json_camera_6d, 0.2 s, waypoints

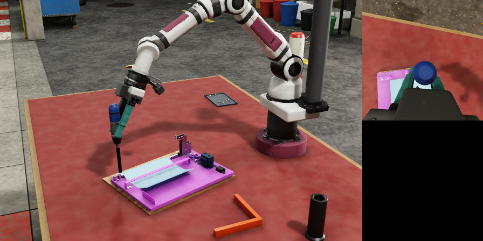R -182 29 1287, -38 91 14, -45 -32 83, 29. Camera 1456, -2 -92 -38
{"arm": {"position": [-0.182, 0.029, 1.287], "rotation": [-0.807, -0.253, -0.533, -0.450, -0.319, 0.834], "gripper": 0.029}}

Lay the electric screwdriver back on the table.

{"arm": {"position": [-0.178, 0.012, 1.306], "rotation": [-0.878, -0.242, -0.413, -0.341, -0.289, 0.894], "gripper": 0.000}}
